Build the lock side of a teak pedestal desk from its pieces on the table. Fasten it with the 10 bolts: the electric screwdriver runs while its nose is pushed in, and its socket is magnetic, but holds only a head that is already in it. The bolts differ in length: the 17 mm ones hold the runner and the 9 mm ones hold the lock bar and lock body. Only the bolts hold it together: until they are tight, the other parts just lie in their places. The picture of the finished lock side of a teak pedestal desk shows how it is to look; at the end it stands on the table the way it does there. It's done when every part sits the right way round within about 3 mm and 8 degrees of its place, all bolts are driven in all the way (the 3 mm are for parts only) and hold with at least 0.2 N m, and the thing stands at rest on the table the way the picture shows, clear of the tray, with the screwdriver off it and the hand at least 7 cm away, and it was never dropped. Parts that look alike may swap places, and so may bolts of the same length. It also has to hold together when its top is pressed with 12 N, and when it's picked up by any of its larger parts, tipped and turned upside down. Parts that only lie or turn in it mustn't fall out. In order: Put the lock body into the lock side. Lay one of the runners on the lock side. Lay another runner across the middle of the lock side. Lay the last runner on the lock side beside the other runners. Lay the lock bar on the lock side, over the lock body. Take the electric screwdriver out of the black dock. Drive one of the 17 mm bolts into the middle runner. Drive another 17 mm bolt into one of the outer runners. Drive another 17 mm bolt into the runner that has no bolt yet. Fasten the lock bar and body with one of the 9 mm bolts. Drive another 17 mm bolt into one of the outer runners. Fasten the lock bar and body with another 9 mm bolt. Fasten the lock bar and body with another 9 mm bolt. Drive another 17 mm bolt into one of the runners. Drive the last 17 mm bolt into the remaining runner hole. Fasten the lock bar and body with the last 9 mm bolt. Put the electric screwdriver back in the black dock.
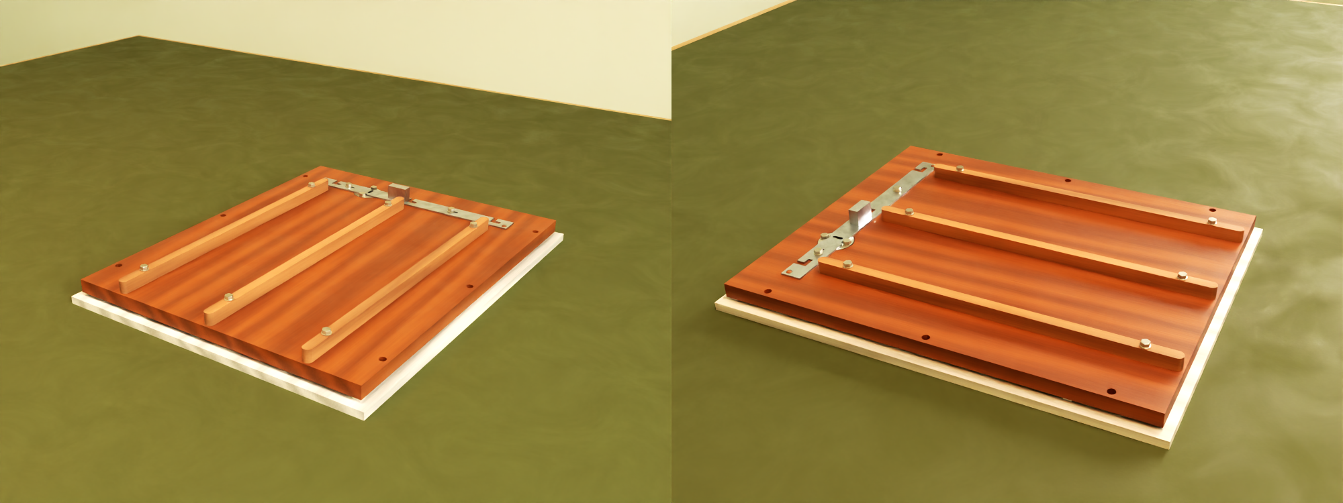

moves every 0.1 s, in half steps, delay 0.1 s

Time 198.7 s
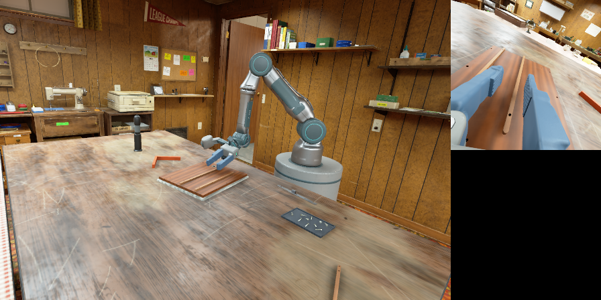C517 R488599523440529425420489559042e542487570

R510498514
hold
hold
hold
hold
hold
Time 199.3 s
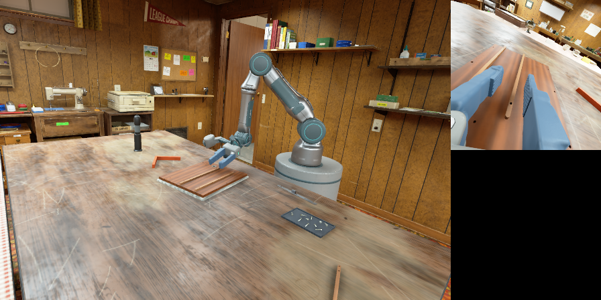C517 R489599525440529425420489559042e542487572

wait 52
R503494499
R506480499
R507464497501498503500
R516452480501492498500
R526452457503486495504
R540464430506480487500
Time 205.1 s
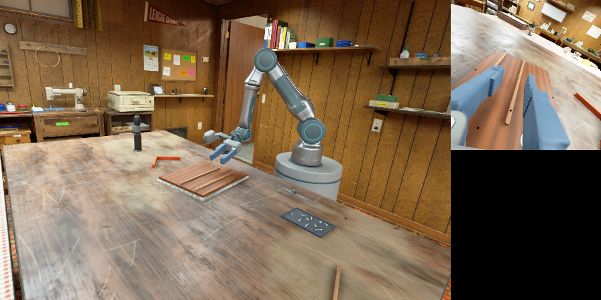C517 R493590519446531422416490554042e550479569

R550478415509476482500
R555492404513474477500
R558500402516472477500
R558504402519474479500
R557502404522476481500
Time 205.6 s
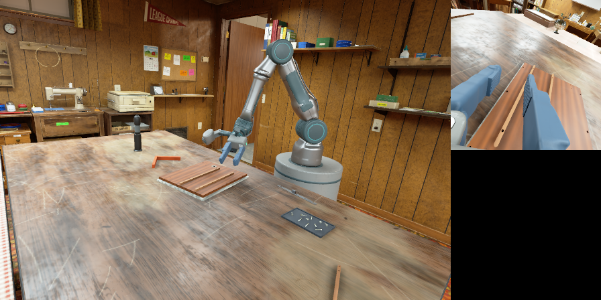C517 R505590497470548418406501535046e562471556

R556502405527478485504
R552500405529480488500
R549500405530484491500
R548498407531486494500
R548498410529490500500
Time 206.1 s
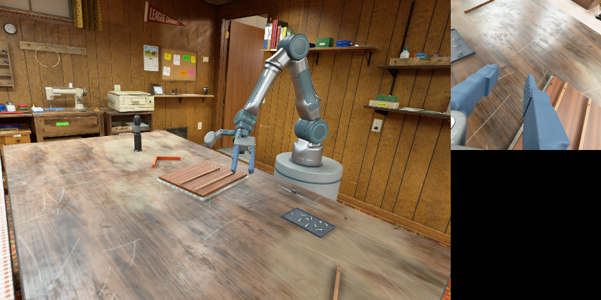C517 R518591472488570429402504521050e574468543

R547498411526494505500
R547502409523498508500
R545502405521502512505
R545500405516504516500
R545496407511506517503
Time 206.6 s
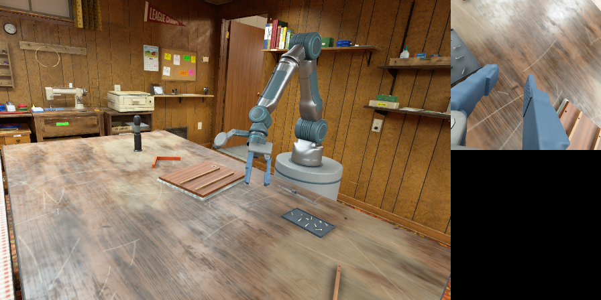C517 R529591448482582445402492520054e583468531

R542494408504508519500
R541494407499510519500
R535498430497508515500
R524494453496506509500
R514492468493504507500
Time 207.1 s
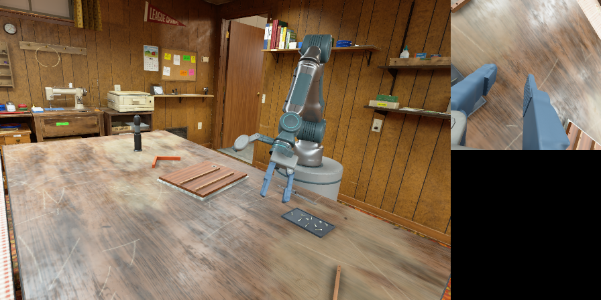C517 R538592428467579448406478526053e589471520

R513492470491502506500
R516496470493502507500
R517496468494502506505
R526494450489504509500
R537492424481506514500
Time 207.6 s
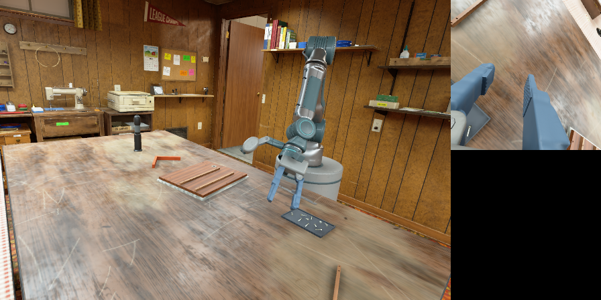C517 R543591417459572444409473531058e592473514

R549492405476508515500
R551492399471506512500
R548490400467504509500
R546492399466502508500
R546494403465500505503
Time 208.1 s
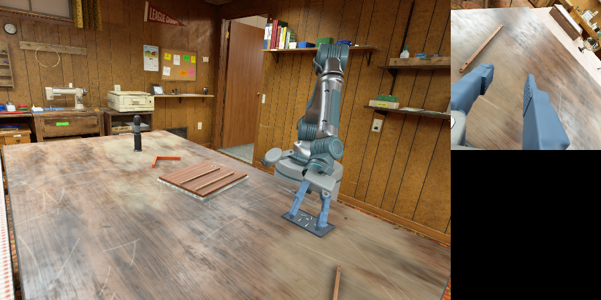C517 R554590393450553432413473542058e599483498

R545496407464498503503
R541502417466496501495
R537512426469496499500
R524512453481496499500
R511504483491498499500
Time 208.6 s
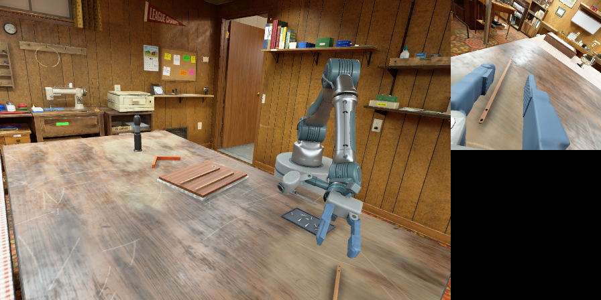C517 R564592372451534419413484546056e603496485

hold
R499496504
hold
hold
hold
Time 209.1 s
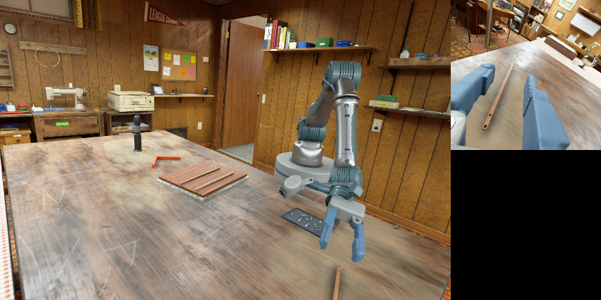C517 R564592373452533419413485546056e603496484

R507510490496500499500
R516526477491498499500
R517540478491498499500
R508538491494500498500
R502530501
R499522504
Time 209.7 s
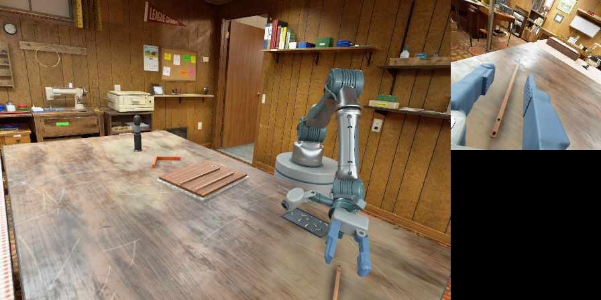C517 R566600369452530417412488546056e603504478

R499512504
hold
hold
hold
hold
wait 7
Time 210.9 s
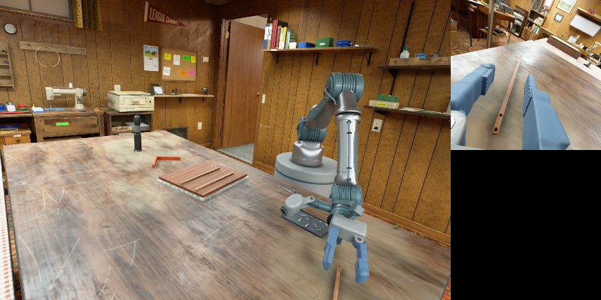C517 R566603369452530417412488546056e603506477

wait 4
R499498502498500499486
R496498499
R493498496
R492496494
R492498494
R491498496499500502486
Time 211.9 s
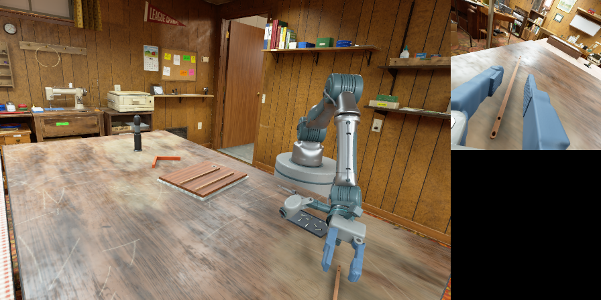C517 R565603367453530417412489546042e602507477

R492500494
R493500496
R493500496
R493500496
R492502494
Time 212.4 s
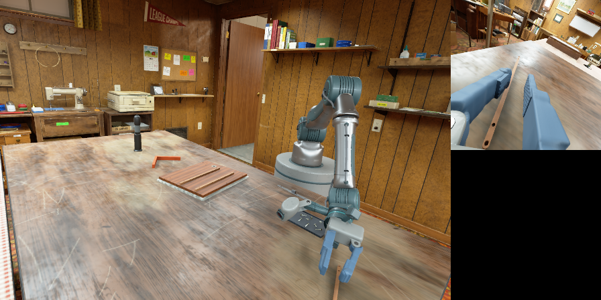C517 R563604366452529417412488546028e601509476

R491502496498500499503
R494504498498500499503
R497508501500500500503
R499510502500500500495
R499506502
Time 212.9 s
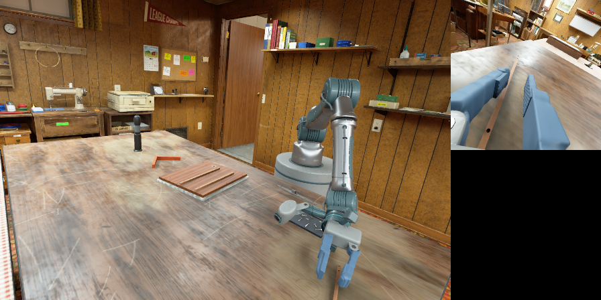C517 R561606364452529417412489546031e600511475

R498502503
R499500504
R499502504
R499500502
R499500502
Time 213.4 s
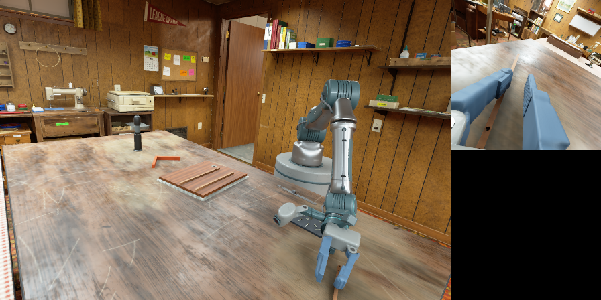C517 R561608365452529417412489547026e600512474

R499500502
hold
R501500503
R501500503
R501502503
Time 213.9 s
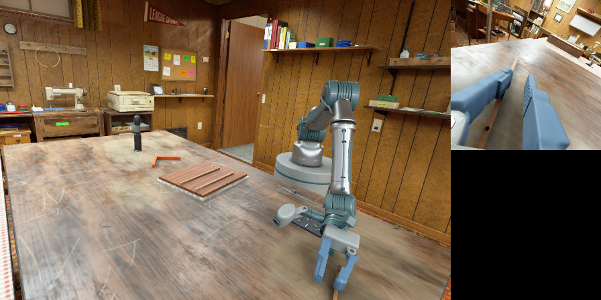C517 R561608364452529417412489547026e600513474

R501496503
hold
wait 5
R501498503
R501500503
R502500501
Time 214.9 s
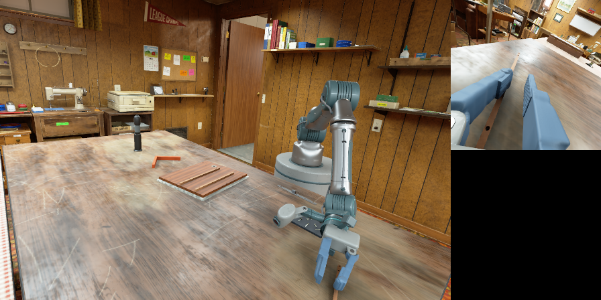C517 R561608364452529417412489547026e600513474

R502502501
R504502501
R506502499
R507500497
R508500498
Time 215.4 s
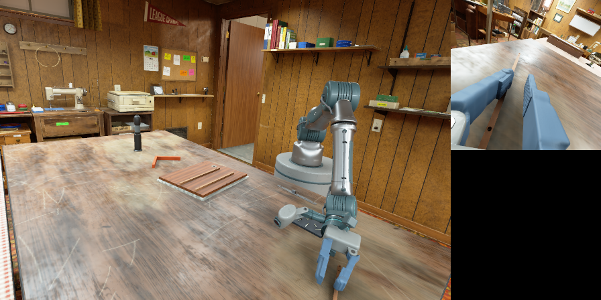C517 R561608364452528417412489547024e600513474

R508502498
R510502499
R508502498
R507502500
R507500500
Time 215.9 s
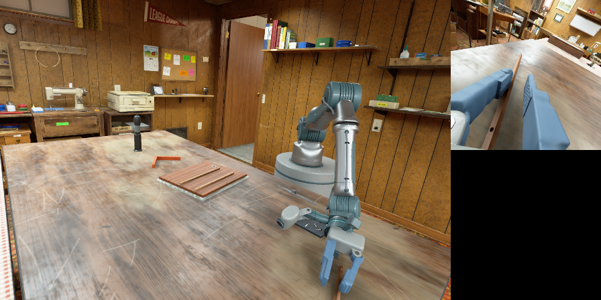C517 R563609363453529417412489547026e601513473

R507498500
R506496499
R506490499
R503490499
R499490502
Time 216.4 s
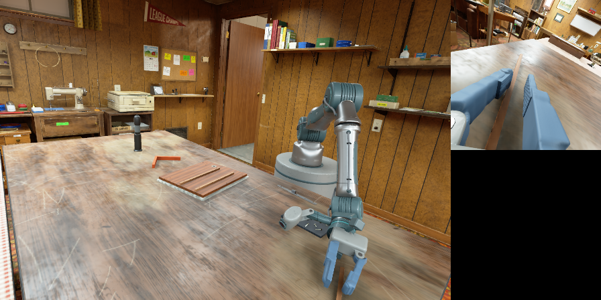C517 R565608362452529417412489546026e602513473

R494494506
R491494506
R493498507
R493500507
R496502507
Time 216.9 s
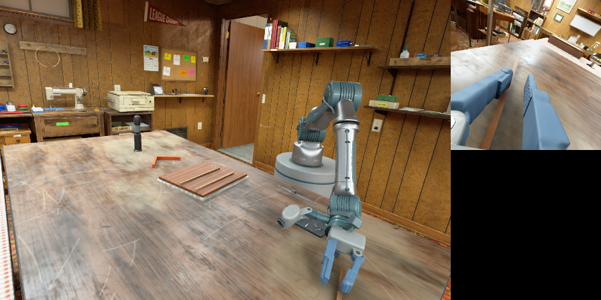C517 R563608363452529417412489546026e601513473

R497502505
R499502504
R501502503
R503502502
R503504502
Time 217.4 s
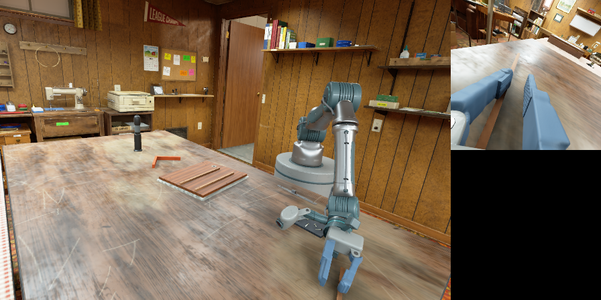C517 R563609363452528417412489547025e601514473

R506504502
R507502500
R510502499
R511502498502498501500
R508504498
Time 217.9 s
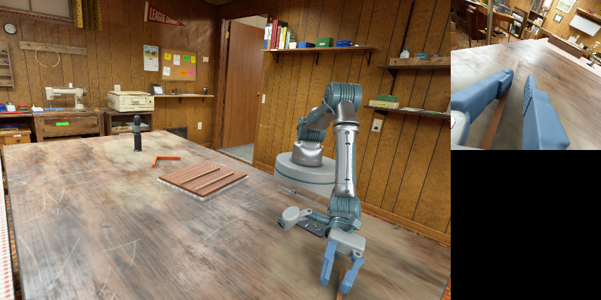C517 R564609363452528417412490547024e602514473

R507504500
R506506502
R506506502
R504504501
R503504502
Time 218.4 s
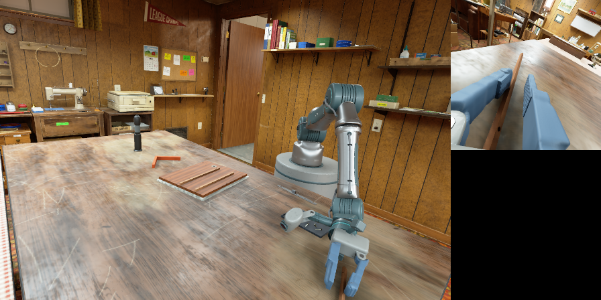C517 R566610362453528416412489546026e603515472

R503502502
R504500501
R504498501
R506494499
R506490499
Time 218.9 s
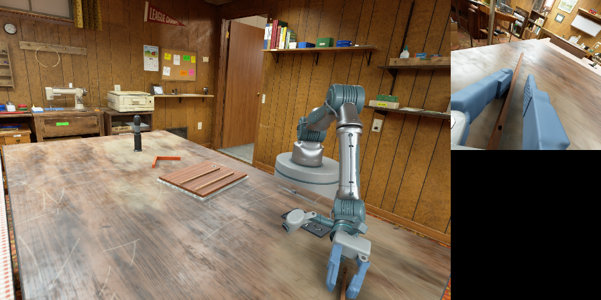C517 R567610361453529417412489546026e603515472

R506486499
R503482499
R502476501
R501476506
R504480508
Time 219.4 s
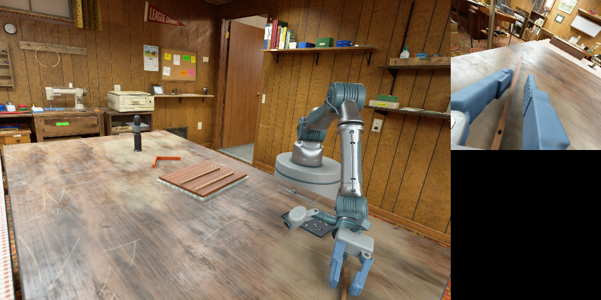C517 R568606361453529417412489546026e604512473

R508488510
R509490511
R510490514
R510492514
R510496514
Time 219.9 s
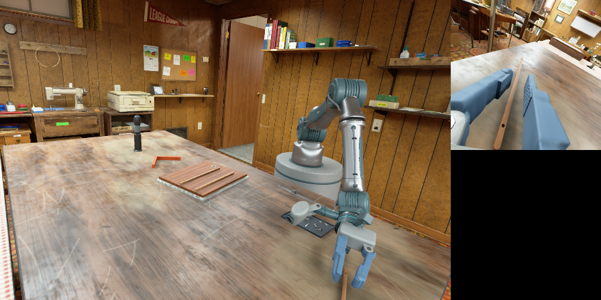C517 R570605364453529417412489546026e605510475

R509500508
R507498504
R503500502
R502498504
hold
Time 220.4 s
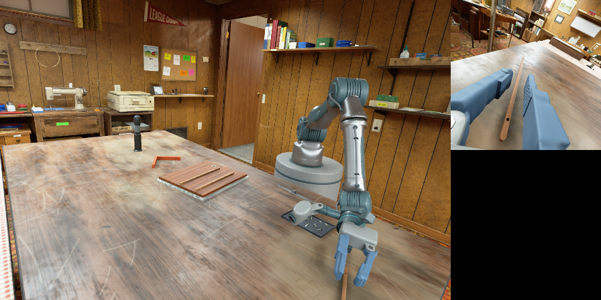C517 R572605364453529417412489546026e606510475

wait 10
R499496502500500500497
R497496498
R496496492
R497498491
R497496491
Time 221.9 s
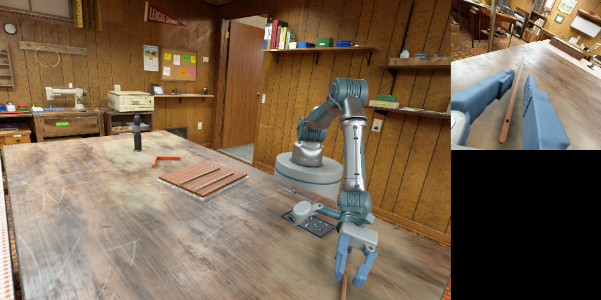C517 R571605363453529417412489546023e606510474

R497498493500500500496
R497500493
R498506496
R498508496
R498508496
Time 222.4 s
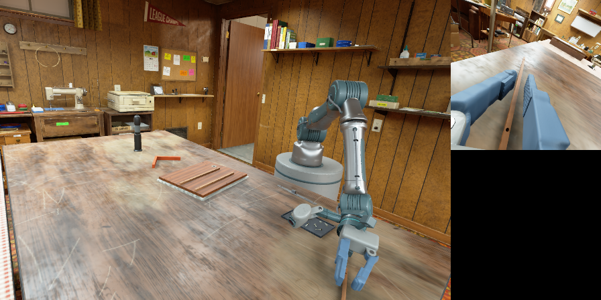C517 R570607361453529417412489546019e605513473

R499508497
R500506500
R502506501
R500504500
R499504502
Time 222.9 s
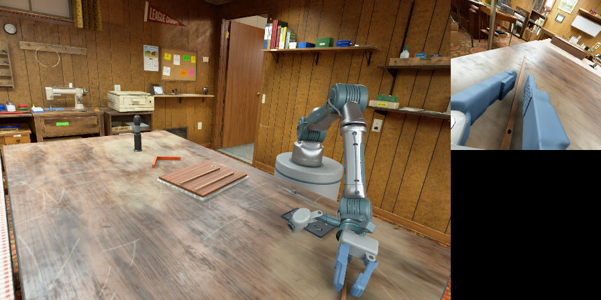C517 R570609360453529417412489546019e605515472

R499504502
R501504503
R501502503
R501500503
R499500504
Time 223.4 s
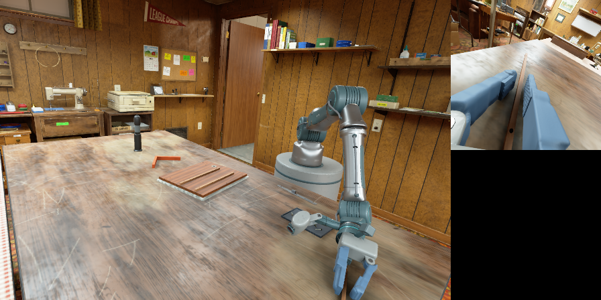C517 R570611360453529417412489546019e605516471

R501500503
R501502503
R501496503
hold
hold
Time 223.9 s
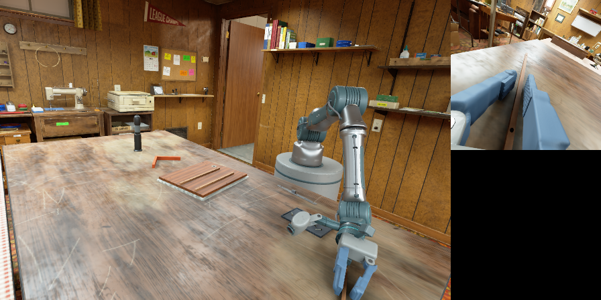C517 R570611360453529417412489546019e605516471

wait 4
R501498503500500500496
R503498502
R504500501500500500491
hold
R502498501500500500497
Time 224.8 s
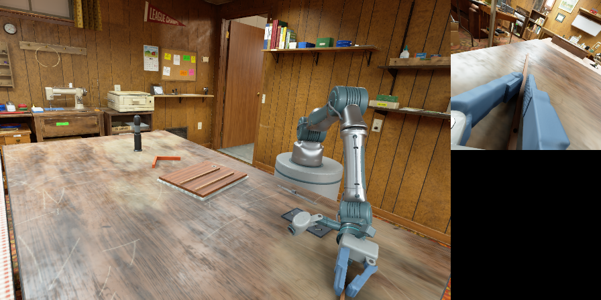C517 R571611360453529417412489546007e606517471

hold
hold
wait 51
R499496502
R499488502
R499480502
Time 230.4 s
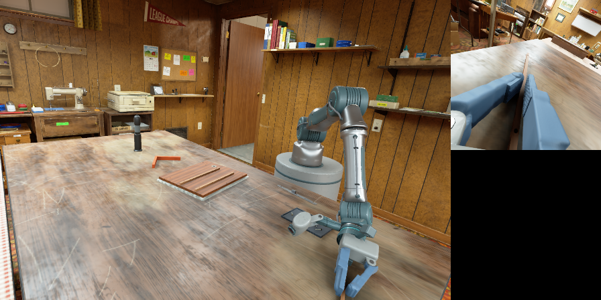C517 R571611359453529417412489546006e606516471

R501476503
R501480503
R501486503
hold
hold
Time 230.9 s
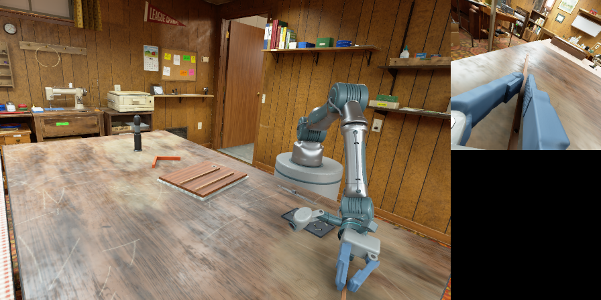C517 R571608359453529417412489546006e606514473

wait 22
R501486503
R502466501
R501444503
R498430506502500501500
R490420515503500502500
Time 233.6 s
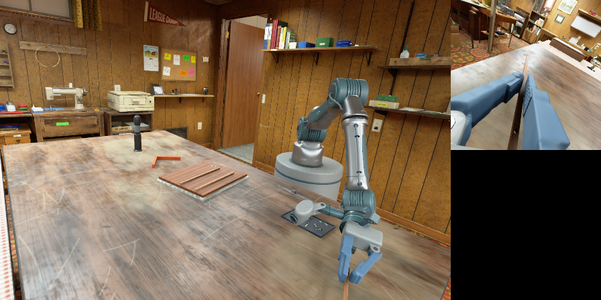C517 R571599360453529417412488546006e606507476

R480414530508500503500
R469422549513502502500
R457438568521504502500
R449462579524504499500
R444480588527502499500
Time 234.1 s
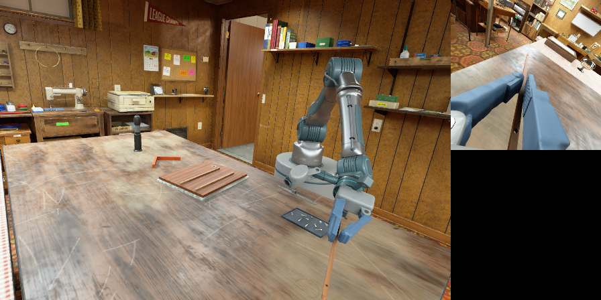C517 R562582373451539422413481545006e603489490

R440492593528502497500
R439496599529502496500
R440500600528502495500
R443504599526500493500
R444506598524500490500
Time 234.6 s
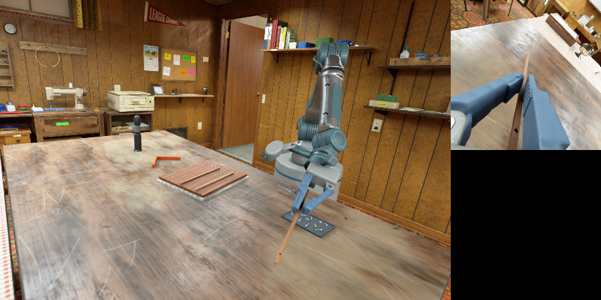C517 R546582399454560435412474539006e596477505

R444504598522498488500
R445502600519498489500
R445502600518496488500
R455502585513498487500
R468500558507498490500
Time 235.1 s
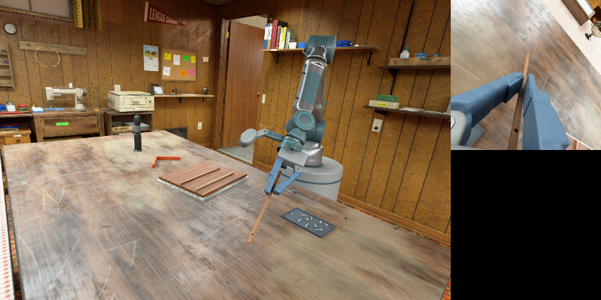C517 R534582420462573443408478533006e591470520

R480502537503500495500
R484502530502500497500
R484502530502500497500
R488500525
R493498514501500498500
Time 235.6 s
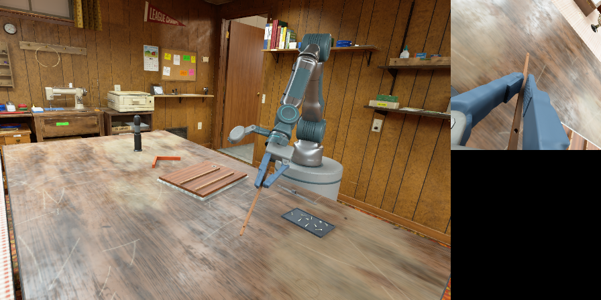C517 R530582428465575444407481532006e589469524

hold
hold
R501500503
hold
hold
hold
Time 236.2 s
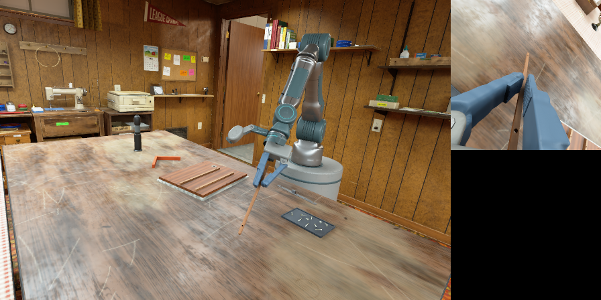C517 R530583428465575444407481532006e588469524

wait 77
R497498508
R487500520501500498500
R476502537501502496500
R462502549500502493500
R454502561498502492500
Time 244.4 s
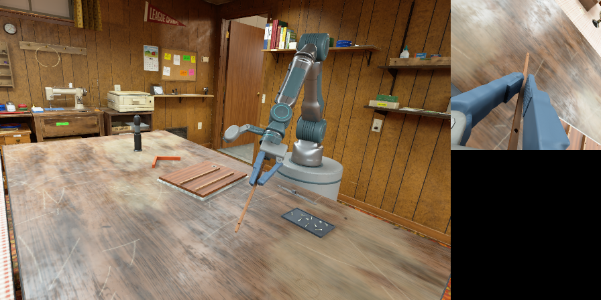C517 R525583434467577445407484533006e587468527

R447506573497502491500
R444506580495502489500
R440504583492500490500
R439504584489500491500
R439504584484500492500
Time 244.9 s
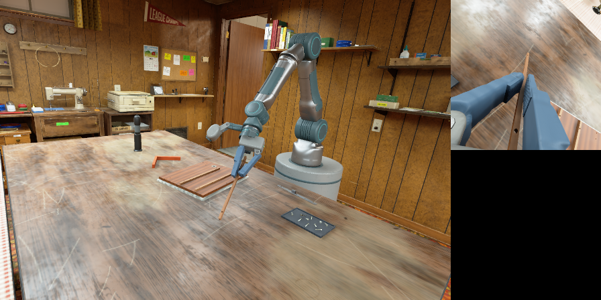C517 R509585456475575439406496534006e579468535

R440502585480500494500
R443500585477502499500
R445502586476504503500
R448506585476506508500
R449508586474508509500
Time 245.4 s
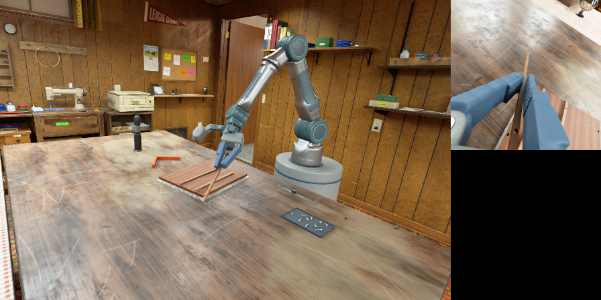C517 R495586478473561426407502536006e567470545

R447506590475510512500
R442502594477514516500
R441502595479516520500
R445504596481518521500
R449504594483520522500
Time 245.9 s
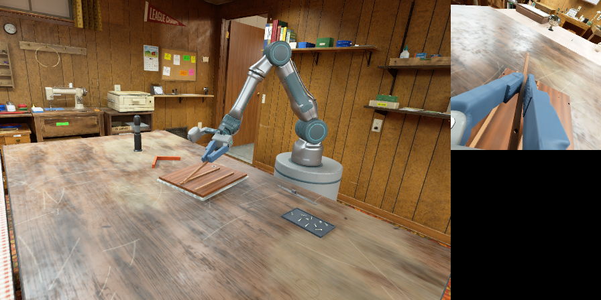C517 R481588499457542420411497546006e554476557

R454504590486522522500
R457508586491522521500
R461516580496518514500
R466524569497510508500
R472532553
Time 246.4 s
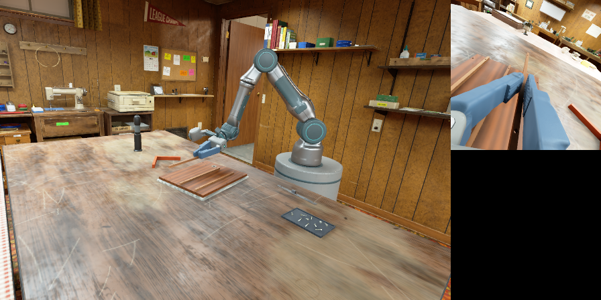C517 R470592522440529425420488559006e544484567

R482538538
R491542525
R497540512
R499534504
R503524499
